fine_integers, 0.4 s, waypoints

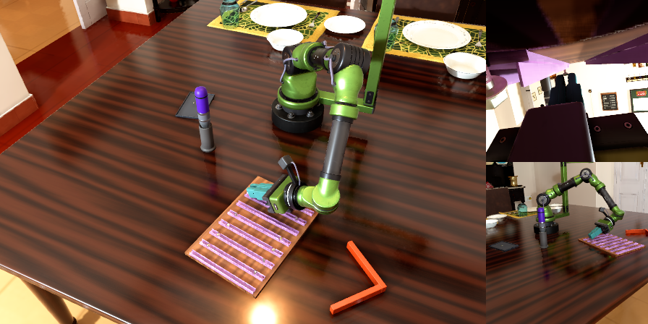R 394 13 39, -19 -89 -42, 98 -21 0, 5. Camera 1064 321 819, -66 -33 -68, -41 91 -4
39359,1324,3900,17018,13809,-10914,533

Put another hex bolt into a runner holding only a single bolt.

39378,1313,3577,17024,13809,-10914,493
